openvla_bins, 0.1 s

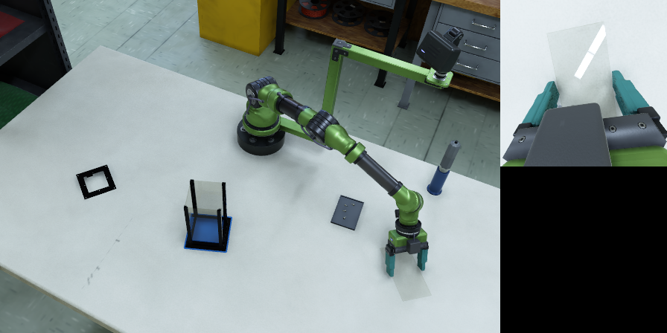R 448 292 1480, 8 90 42, -98 15 -15, 85. Camera 1326, 1 -65 -76

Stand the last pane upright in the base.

128 127 126 128 128 128 204
